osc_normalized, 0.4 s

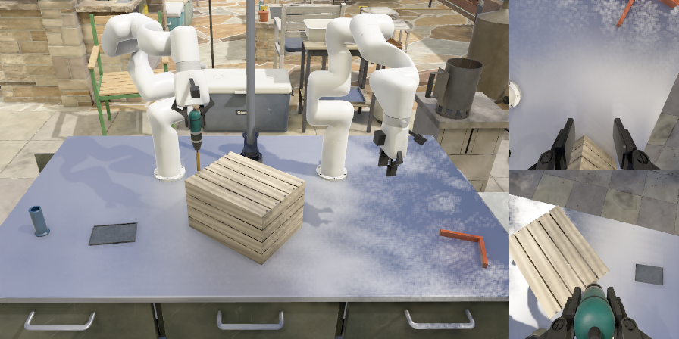R 345 -170 374, 42 11 -90, 26 -97 1, 34. L 401 431 249, 0 0 -100, 98 17 0, 50. Camera 1581 5 976, -85 1 -53, 1 100 0

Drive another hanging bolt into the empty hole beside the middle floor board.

[0.004, -0.001, -0.042, 0.000, 0.000, 0.000, 1.00, 0.000, 0.000, 0.000, 0.000, 0.000, 0.000, -0.13]
